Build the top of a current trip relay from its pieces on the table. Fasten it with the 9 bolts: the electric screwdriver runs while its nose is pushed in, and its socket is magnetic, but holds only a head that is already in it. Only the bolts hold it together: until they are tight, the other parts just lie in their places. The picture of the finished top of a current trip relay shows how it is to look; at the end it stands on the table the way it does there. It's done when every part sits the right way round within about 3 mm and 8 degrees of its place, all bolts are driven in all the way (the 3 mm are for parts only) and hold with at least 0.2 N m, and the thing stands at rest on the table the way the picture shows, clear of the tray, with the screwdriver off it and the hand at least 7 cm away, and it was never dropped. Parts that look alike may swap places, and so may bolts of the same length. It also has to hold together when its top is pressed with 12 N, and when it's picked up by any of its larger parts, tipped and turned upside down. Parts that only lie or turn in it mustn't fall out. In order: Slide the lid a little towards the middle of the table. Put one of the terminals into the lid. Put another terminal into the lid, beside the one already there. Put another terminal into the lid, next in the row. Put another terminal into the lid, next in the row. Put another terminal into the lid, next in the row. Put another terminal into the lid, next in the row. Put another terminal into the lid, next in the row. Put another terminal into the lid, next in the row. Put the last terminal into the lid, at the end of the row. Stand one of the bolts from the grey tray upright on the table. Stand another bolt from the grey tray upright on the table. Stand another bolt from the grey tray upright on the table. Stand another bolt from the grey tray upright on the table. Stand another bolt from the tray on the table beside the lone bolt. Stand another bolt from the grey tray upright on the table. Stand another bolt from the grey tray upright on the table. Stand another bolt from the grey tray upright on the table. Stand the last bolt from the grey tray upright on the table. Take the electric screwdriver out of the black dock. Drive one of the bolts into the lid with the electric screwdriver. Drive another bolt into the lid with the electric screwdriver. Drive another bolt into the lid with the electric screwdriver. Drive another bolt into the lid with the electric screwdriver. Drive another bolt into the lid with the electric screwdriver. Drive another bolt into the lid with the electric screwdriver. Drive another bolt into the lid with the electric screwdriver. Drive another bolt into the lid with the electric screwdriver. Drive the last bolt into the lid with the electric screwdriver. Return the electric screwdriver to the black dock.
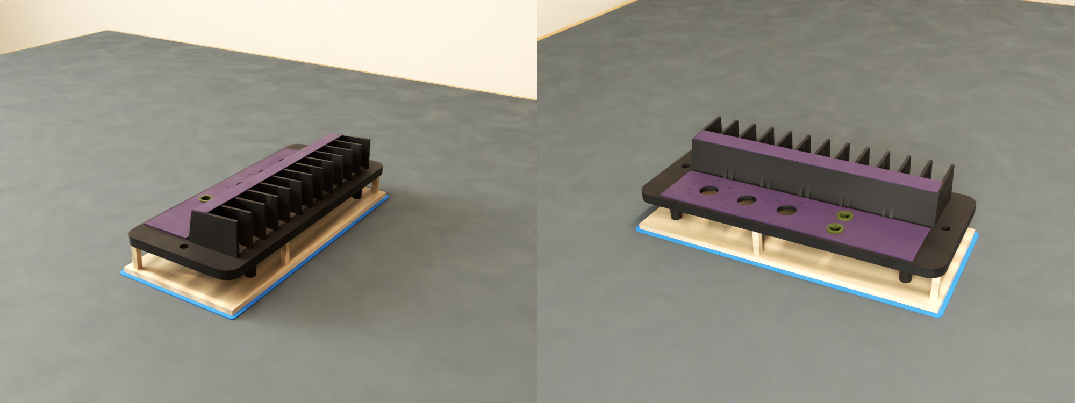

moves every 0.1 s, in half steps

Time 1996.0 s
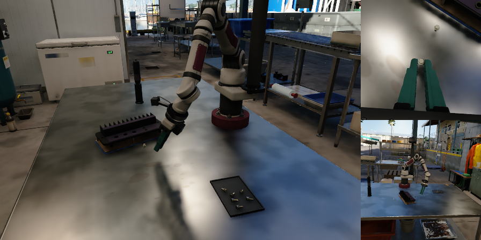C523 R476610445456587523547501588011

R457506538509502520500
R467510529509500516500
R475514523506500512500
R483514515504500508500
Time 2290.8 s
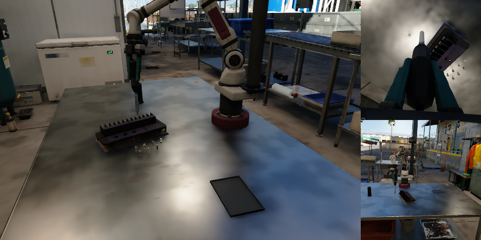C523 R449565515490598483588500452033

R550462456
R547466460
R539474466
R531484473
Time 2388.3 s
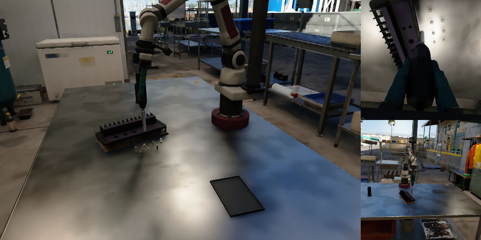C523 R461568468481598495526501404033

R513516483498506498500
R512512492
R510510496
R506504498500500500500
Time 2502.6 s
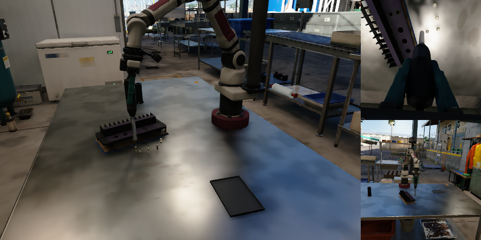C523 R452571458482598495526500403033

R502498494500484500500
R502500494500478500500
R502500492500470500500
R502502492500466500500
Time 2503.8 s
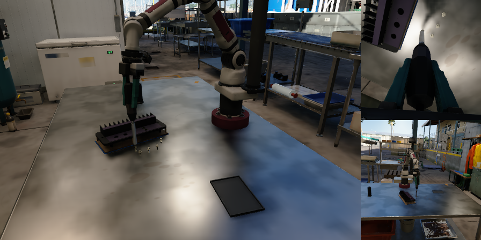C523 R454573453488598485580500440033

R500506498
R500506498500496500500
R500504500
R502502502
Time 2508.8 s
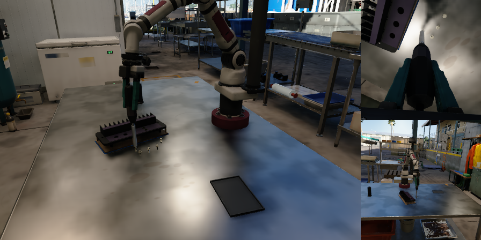C523 R454575453489598484582500442033

R502500498
R502500498
hold
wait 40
R500500500
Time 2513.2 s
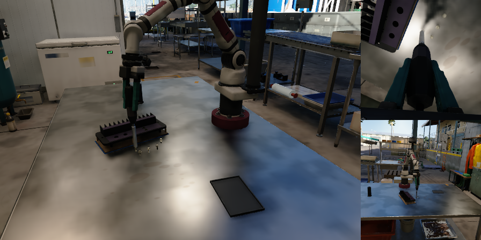C523 R454576453489598484582500442033

R500502500
R500504500
hold
R500500500
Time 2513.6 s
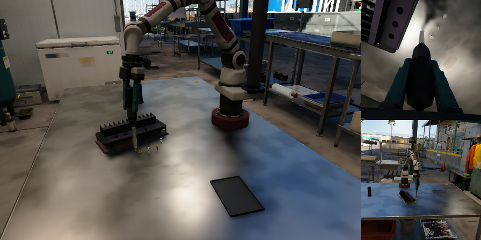C523 R454577453489598484582500442033

hold
hold
R502498500
hold
R500498500
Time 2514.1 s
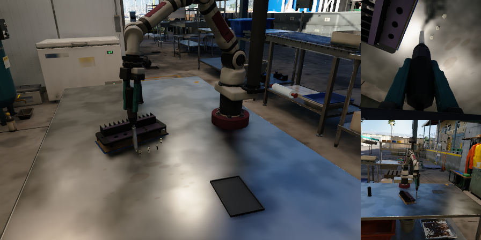C523 R454577453489598484582500442033

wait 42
R500496500
R500490500
R500482500
R500470502
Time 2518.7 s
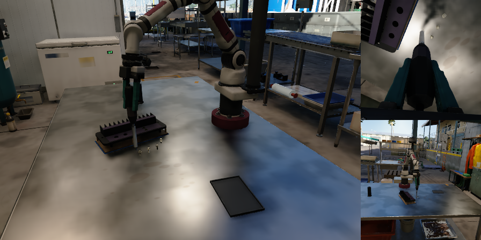C523 R454575453489598484582500442033

R498462510
R493458526
R488458543
R480460561
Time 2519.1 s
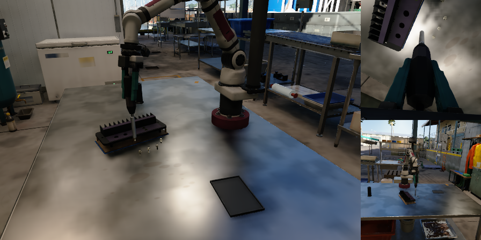C523 R453567458489598484582500442033

R475462575
R473462581
R475466581
R479472573
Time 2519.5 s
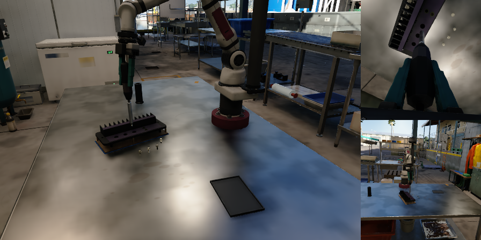C523 R447559475489598483582499442033

R480482565
R484490555
R486496545
R491506532
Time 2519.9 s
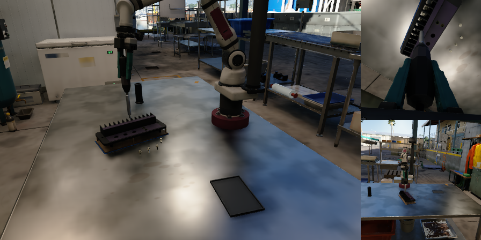C523 R444557486489598484582500442033

R495514520
R498514510
R500512506
R500512502
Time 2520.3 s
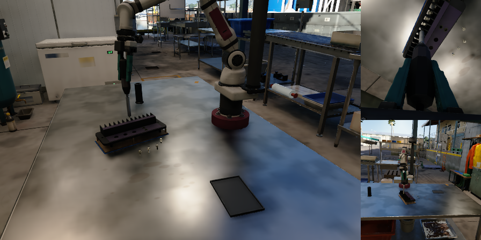C523 R443560489489598484582500442033

R500510500
R500506500
hold
R500500500
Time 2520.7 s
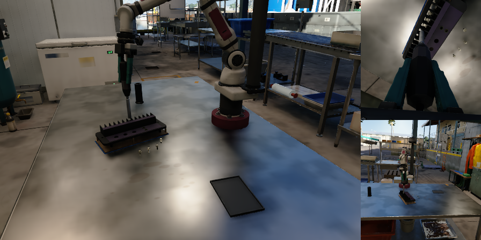C523 R443562489489598484582500442033

R500500500
hold
hold
hold
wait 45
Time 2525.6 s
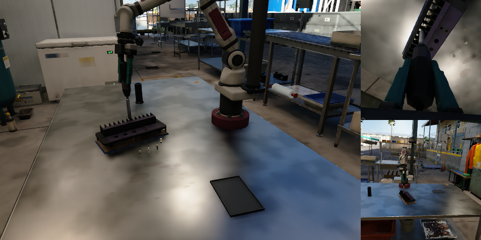C523 R443562489489598484582500442033

hold
hold
hold
hold
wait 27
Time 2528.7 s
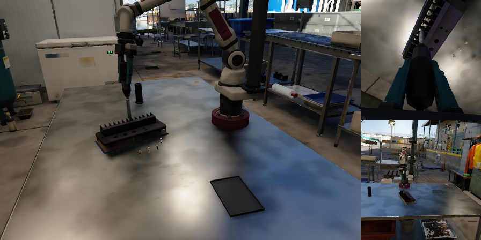C523 R443562489489598484582500442033

hold
hold
hold
hold
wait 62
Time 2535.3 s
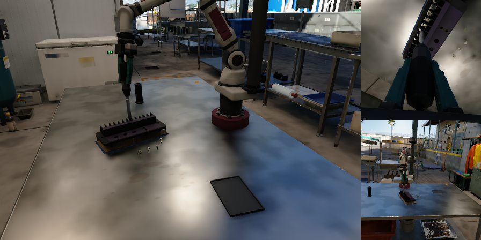C523 R443562489489598484582500442033

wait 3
R498500500
R498502500
R500506500
R500510500
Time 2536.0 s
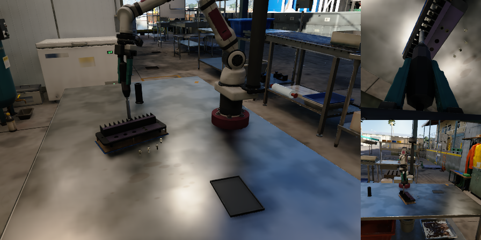C523 R443563489489598484582500442033

R502510500
R502508500
R500508500
R500508500
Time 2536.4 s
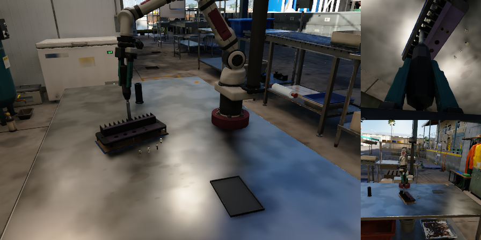C523 R443566489489598484582500442033

R500504500
R500502500
R500502500
R500502502
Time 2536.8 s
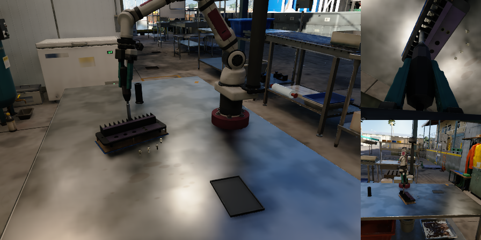C523 R443567489489598484582500442033

R500502502
R500504500
R500504500
R502502500
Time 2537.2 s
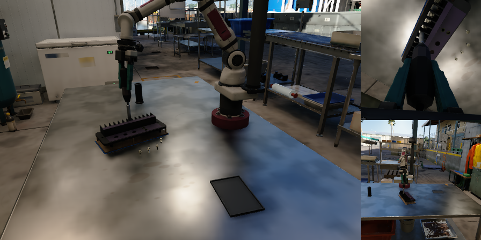C523 R443568489489598484582500442033

R500502500
R500502500
hold
hold
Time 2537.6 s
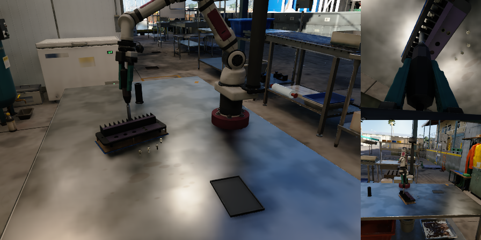C523 R443569489489598484582500442033

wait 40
R500500500
R500502500
R500506500
R500508500
hold
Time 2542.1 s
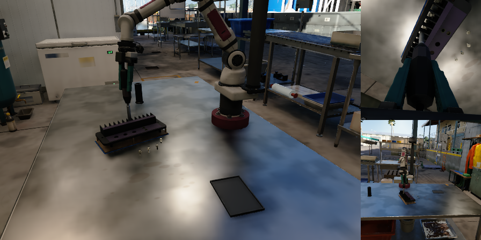C523 R443570489489598484582500442033

R500506500
hold
R500506500
R500506500
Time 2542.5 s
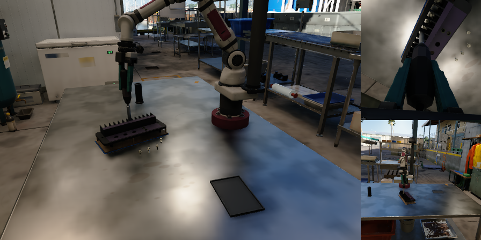C523 R443570489489598484582500442033

hold
R500506500
R500508500
hold
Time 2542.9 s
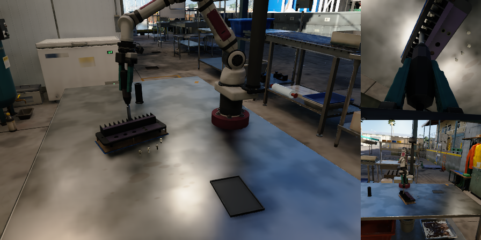C523 R443570489489598484582500442033

hold
hold
R502506500
hold
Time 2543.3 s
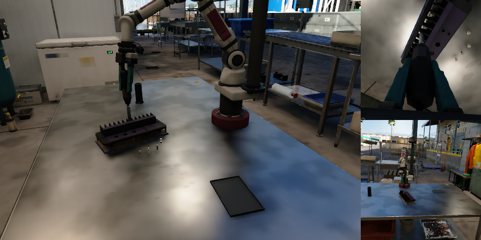C523 R443570489489598484582500442033

hold
R500506500
hold
R500506500
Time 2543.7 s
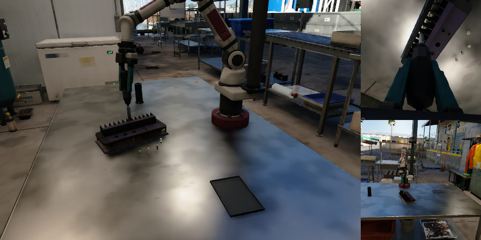C523 R443570489489598484582500442033

hold
hold
R500506500
hold
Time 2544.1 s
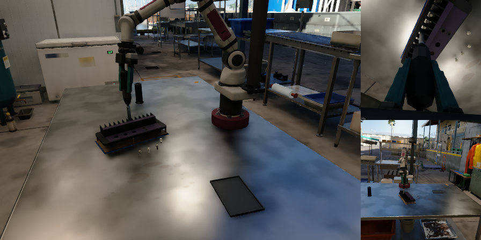C523 R443571489489598484582500442033

R500508502
hold
hold
hold
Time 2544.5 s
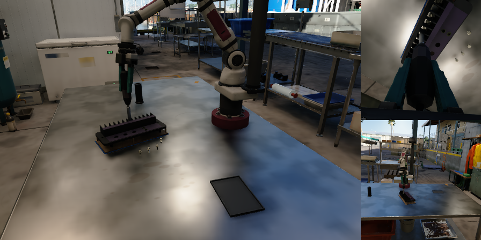C523 R443571489489598484582500442032

hold
hold
hold
hold
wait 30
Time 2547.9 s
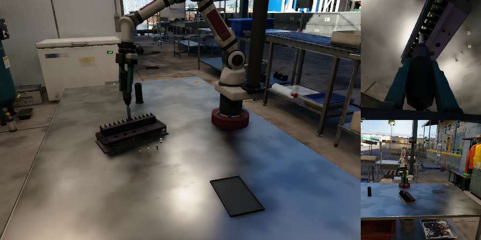C523 R443571489489598484582500442033

hold
hold
hold
hold
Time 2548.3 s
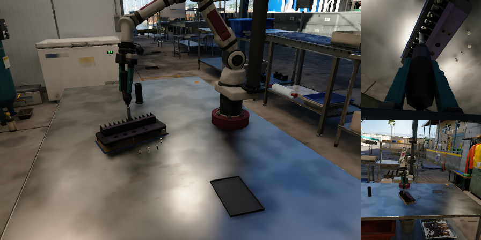C523 R443571489489598484582500442033

hold
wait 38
R500502500
R500498500
R500490500
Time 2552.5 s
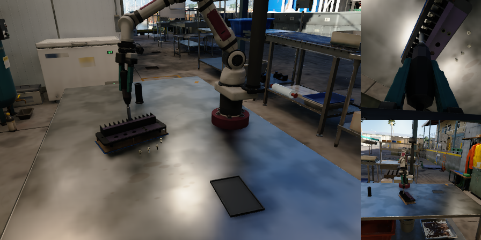C523 R443570489489598484582500442033

R500482500
R500464500
R500454498500498500500
R496456496500490500500
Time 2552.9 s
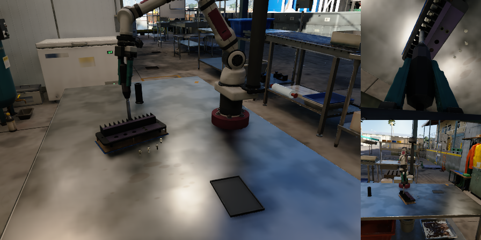C523 R443563489489598484583500444033

R490462494500480500500
R486472495500474500500
R486482495500472500500
R494492492498476500500
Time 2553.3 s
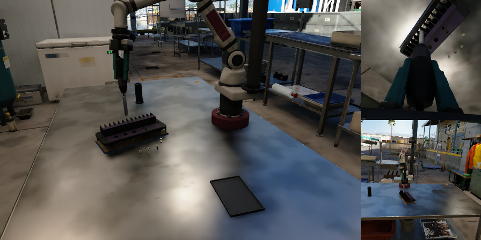C523 R440558488493598482592500460033

R502496490498484502500
R506498492500492502500
R508500496
R506500498
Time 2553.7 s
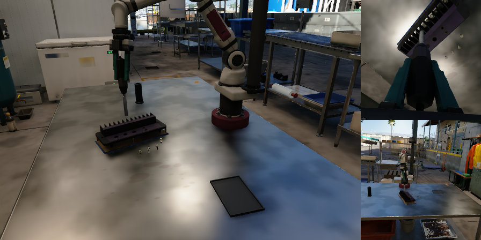C523 R441558487493598482594500465033

hold
hold
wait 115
R504498498
R508500496
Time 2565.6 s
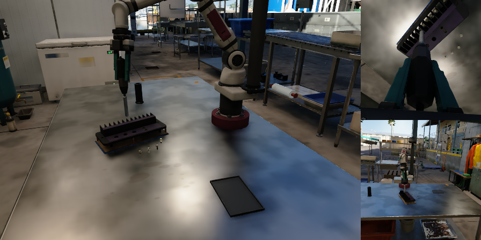C523 R442558486493598482594500465033

R518502491500498498500
R528504487
R537506481500498500500
R547508476
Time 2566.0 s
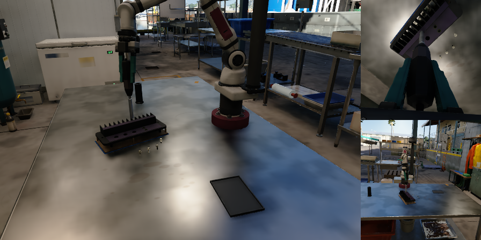C523 R449560483493598482594500466033

R555510472
R557512470500498498500
R557514470
R557518470500498498500
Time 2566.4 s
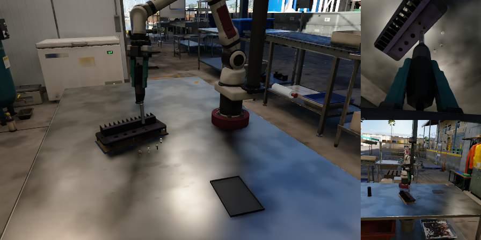C523 R461563476493598482594500467033

R555518472
R553518472
R547518476
R539518480500498500500
